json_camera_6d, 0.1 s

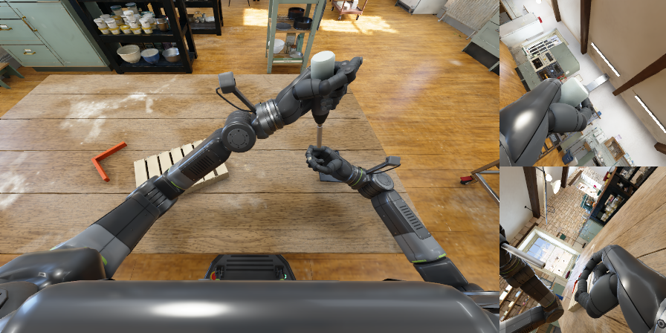R 166 -17 486, -95 11 -30, -26 -82 52, 0, tips 19 41 105, 20 53 107, 6 45 63, -11 43 56, -22 41 51. L 172 -128 251, 80 22 -56, -42 87 -26, 0, tips 35 -63 103, 20 -37 69, 5 -35 69, -9 -31 65, -21 -30 63. Base. Head 0 53. Camera 1324, 0 -53 -85
{"right": {"position": [0.166, -0.017, 0.486], "rotation": [0.188, -0.566, -0.803, -0.259, -0.817, 0.515], "gripper": 0.000, "thumb": [0.019, 0.041, 0.105], "index": [0.020, 0.053, 0.107], "middle": [0.006, 0.045, 0.063], "ring": [-0.011, 0.043, 0.056], "little": [-0.022, 0.041, 0.051]}, "left": {"position": [0.172, -0.128, 0.251], "rotation": [-0.430, -0.443, -0.786, -0.419, 0.870, -0.261], "gripper": 0.000, "thumb": [0.035, -0.063, 0.103], "index": [0.020, -0.037, 0.069], "middle": [0.005, -0.035, 0.069], "ring": [-0.009, -0.031, 0.065], "little": [-0.021, -0.030, 0.063]}, "base": [0.000, 0.000, 0.000], "head": [0.001, 0.931]}

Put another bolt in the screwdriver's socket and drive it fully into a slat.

{"right": {"position": [0.168, -0.014, 0.481], "rotation": [0.207, -0.561, -0.802, -0.254, -0.822, 0.509], "gripper": 0.000, "thumb": [0.019, 0.044, 0.104], "index": [0.020, 0.048, 0.103], "middle": [0.006, 0.045, 0.063], "ring": [-0.011, 0.043, 0.055], "little": [-0.021, 0.041, 0.052]}, "left": {"position": [0.173, -0.129, 0.251], "rotation": [-0.427, -0.442, -0.789, -0.420, 0.869, -0.260], "gripper": 0.000, "thumb": [0.034, -0.065, 0.102], "index": [0.021, -0.046, 0.056], "middle": [0.005, -0.046, 0.059], "ring": [-0.011, -0.044, 0.055], "little": [-0.022, -0.041, 0.047]}, "base": [0.000, 0.000, 0.000], "head": [0.001, 0.931]}
